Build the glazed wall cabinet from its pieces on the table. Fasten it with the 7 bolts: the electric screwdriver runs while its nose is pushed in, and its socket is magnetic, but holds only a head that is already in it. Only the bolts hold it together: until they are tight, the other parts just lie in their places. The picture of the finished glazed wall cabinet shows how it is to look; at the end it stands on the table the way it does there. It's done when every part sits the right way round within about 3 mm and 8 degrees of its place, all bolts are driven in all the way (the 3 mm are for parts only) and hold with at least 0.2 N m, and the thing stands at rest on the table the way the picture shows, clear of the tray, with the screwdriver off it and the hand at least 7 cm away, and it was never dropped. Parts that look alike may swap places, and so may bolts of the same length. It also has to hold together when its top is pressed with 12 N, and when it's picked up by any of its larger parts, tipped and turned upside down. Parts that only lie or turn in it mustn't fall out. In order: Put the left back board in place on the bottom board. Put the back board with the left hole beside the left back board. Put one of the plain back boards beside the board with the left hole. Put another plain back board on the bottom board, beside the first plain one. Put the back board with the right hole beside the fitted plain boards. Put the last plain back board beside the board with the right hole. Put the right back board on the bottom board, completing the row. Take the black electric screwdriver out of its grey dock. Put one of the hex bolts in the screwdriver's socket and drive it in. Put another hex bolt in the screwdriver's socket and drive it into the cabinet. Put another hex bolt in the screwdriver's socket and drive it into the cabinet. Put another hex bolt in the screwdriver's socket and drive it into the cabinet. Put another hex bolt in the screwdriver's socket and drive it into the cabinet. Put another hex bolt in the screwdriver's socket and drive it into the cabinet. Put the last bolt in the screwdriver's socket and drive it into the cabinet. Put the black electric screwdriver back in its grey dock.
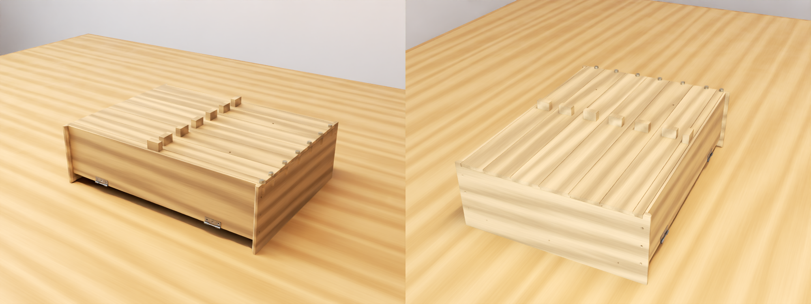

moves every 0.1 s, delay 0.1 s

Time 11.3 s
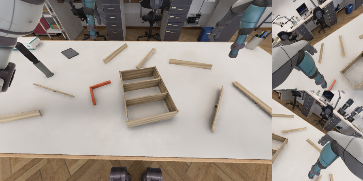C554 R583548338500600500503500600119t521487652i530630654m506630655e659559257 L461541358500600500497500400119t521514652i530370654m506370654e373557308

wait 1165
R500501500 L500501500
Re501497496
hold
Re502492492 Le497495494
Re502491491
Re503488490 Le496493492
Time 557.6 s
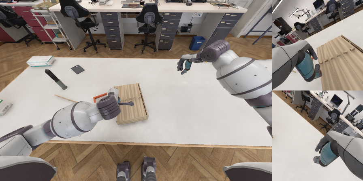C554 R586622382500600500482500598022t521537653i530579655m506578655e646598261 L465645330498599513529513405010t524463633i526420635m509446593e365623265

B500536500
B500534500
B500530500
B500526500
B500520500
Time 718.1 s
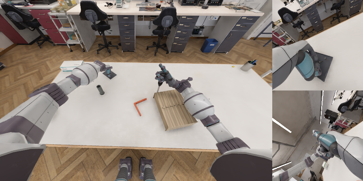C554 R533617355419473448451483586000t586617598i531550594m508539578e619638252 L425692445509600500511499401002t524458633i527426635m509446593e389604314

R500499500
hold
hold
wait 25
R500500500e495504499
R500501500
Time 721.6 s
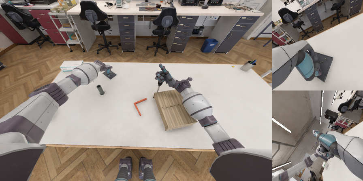C554 R533618356419473448451483586000t586617598i531550594m508539578e616641252 L425692445509600500511499401002t524458633i527426635m509446593e389604314

hold
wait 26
R500500500
R500502500500500500500
R500504500
R500505500
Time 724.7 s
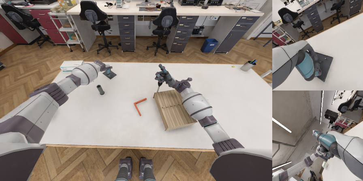C554 R533619356419473448451483585000t586616598i531550594m508539578e615641252 L425692445509600500511499401002t524458633i527426635m509446593e389604314

R500504500499500501500
hold
R500504501
hold
R500504500498500502500
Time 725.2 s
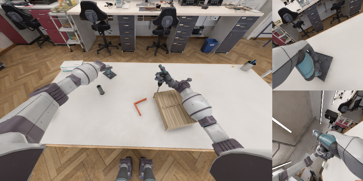C554 R532620356419474448451483585000t586616598i531550594m508539578e615641252 L425692445509600500511499401002t524458633i527426635m509446593e389604314

hold
hold
Rm500502495
hold
R500504501
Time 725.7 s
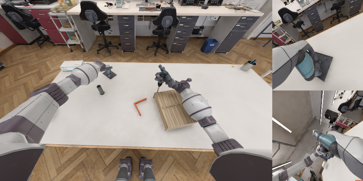C554 R532620355419473448451483585000t586616598i531550594m508539577e615641252 L425692445509600500511499401002t524458633i527426635m509446593e389604314

hold
hold
hold
hold
hold
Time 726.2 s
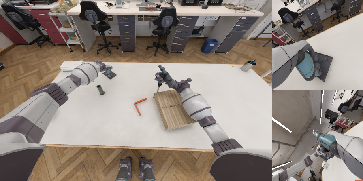C554 R532620356419473448451483585000t586616598i531550594m508539577e615642252 L425692445509600500511499401002t524458633i527426635m509446593e389604314

R501504501
hold
hold
hold
hold
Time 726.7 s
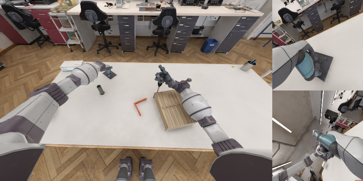C554 R533620356419473448451483585000t586616598i531550594m508539577e615642252 L425692445509600500511499401002t524458633i527426635m509446593e389604314

R500504500
hold
hold
hold
hold
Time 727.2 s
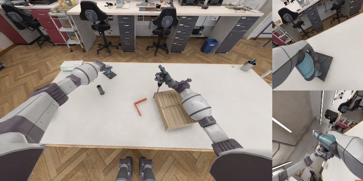C554 R533620355419473448451483585000t586616598i531550594m508539577e615642252 L425692445509600500511499401002t524458633i527426635m509446593e389604314

R501504501
hold
hold
hold
R500504501
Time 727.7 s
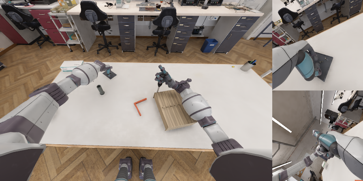C554 R533621356419473448451483585000t586616598i531550594m508539577e615642252 L425692445509600500511499401002t524458633i527426635m509446593e389604314

hold
R500504500
hold
hold
R500504501
